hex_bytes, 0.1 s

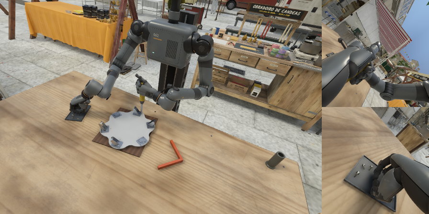R -428 683 718, -2 100 0, -100 -2 4, 0, tips 18 39 107, 25 54 108, 6 44 69, -13 42 61. L -72 461 808, -42 -14 90, 89 16 44, 0, tips 70 -93 79, 24 -40 73, 6 -39 71, -13 -35 67. Camera 690, 7 63 77, 99 -11 0

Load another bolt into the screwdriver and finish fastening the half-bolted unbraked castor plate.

800800800800800800FF2800800800800800800800800800800800800800800800800800800FFF800800800800800800800800800800800800
